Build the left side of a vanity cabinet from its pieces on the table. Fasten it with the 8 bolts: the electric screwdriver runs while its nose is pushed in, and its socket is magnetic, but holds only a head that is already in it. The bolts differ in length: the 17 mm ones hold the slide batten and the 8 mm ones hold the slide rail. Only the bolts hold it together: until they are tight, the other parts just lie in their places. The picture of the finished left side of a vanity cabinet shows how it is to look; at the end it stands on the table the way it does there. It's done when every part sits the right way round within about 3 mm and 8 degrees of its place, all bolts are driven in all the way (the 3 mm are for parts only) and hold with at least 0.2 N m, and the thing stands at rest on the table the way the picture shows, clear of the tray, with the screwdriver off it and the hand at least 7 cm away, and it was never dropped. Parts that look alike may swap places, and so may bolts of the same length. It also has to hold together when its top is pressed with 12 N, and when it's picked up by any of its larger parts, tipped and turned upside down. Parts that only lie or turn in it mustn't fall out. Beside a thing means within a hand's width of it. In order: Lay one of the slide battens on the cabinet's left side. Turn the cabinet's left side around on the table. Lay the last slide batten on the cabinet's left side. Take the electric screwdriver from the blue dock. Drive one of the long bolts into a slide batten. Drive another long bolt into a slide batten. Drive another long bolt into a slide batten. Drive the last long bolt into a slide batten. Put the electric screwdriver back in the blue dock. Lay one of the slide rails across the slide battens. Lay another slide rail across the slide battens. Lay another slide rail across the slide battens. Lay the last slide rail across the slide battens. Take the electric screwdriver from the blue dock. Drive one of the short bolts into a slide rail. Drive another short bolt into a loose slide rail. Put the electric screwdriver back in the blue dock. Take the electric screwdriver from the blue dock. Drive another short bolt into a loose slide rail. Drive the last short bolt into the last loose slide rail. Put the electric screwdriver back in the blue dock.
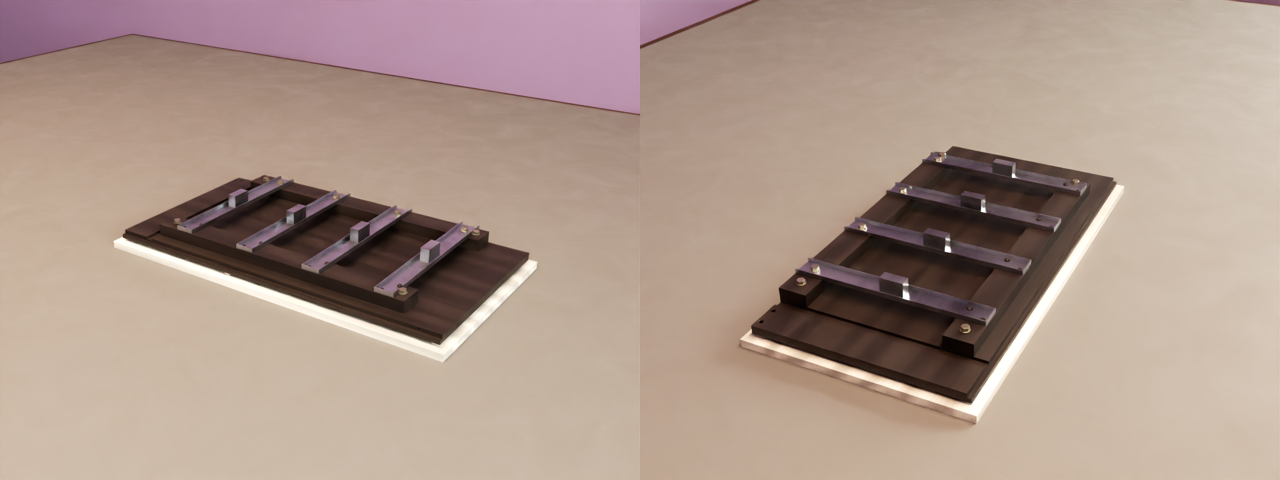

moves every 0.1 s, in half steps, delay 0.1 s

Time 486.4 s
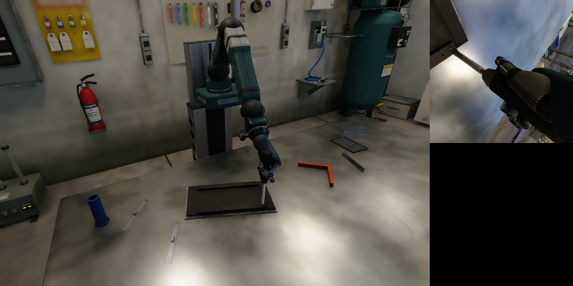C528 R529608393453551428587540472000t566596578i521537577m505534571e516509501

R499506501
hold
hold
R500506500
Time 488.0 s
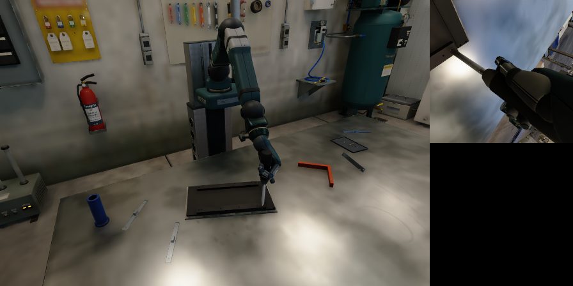C528 R529609393453551428587540472000t567596578i521537577m505534571e516509501

hold
hold
hold
hold
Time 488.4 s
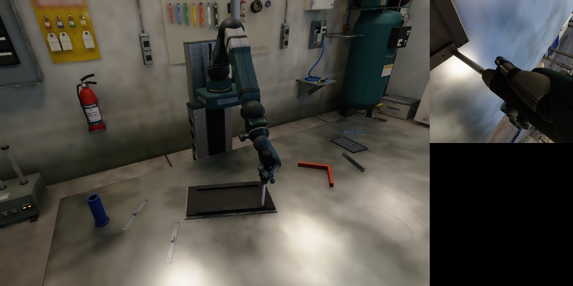C528 R529609393453551428587540472000t567596578i521537577m505534571e516509501

hold
R499508499
hold
hold
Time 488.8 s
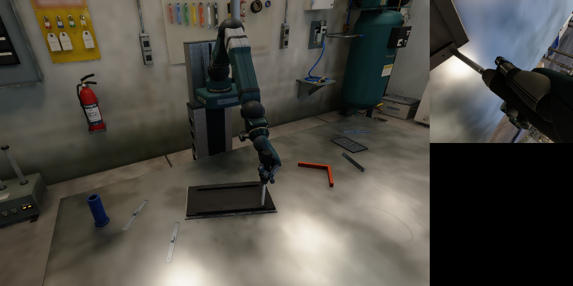C528 R529609393453551428587540472000t567596578i521537577m505534571e516509501

R499508501i500500491
hold
R497508500
hold
